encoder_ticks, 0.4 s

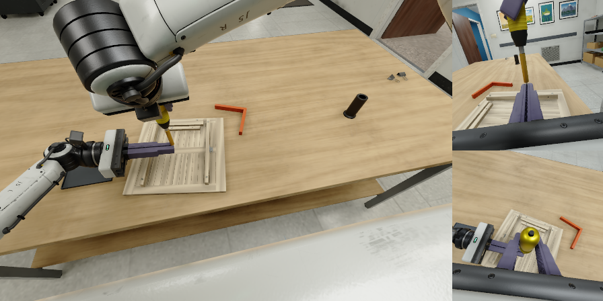R joints 116 3 -104 105 -107 76 -79, 485 67 253, 62 6 -78, 9 -100 0, 32. L joints 35 40 -49 74 -42 66 -98, 480 78 107, 0 -99 -14, -100 0 0, 2. Torso joints 342. Base. Head -12 55. Camera 141 -14 541, 56 -12 -82, -21 -98 0
3369,2083,864,3242,831,2913,1151,32,2448,2505,1494,2892,1571,2802,929,2,342,0,0,2048,1911,2673

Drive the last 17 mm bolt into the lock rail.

3340,2234,864,3318,802,2725,848,0,2448,2505,1495,2892,1572,2803,928,0,342,0,0,2048,1912,2673
